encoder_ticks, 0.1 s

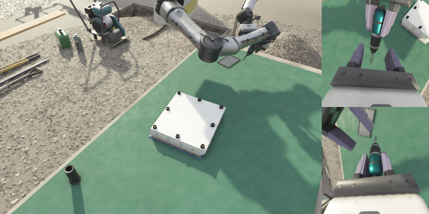R joints 73 33 -75 90 107 -83 -39, 525 -90 236, -29 48 -83, 96 10 -28, 31. L joints 85 33 -104 119 30 -35 -119, 486 -27 234, 45 -71 -54, -85 -53 0, 55. Torso joints 341. Base. Camera 582 -1326 878, -33 63 -70, 89 46 -1
2884,2428,1199,3066,3270,1106,1608,31,3016,2421,866,3406,2385,1651,692,55,341,0,0,2048

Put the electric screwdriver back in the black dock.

2884,2428,1200,3065,3272,1105,1607,0,3011,2412,867,3396,2382,1652,693,55,341,0,0,2048
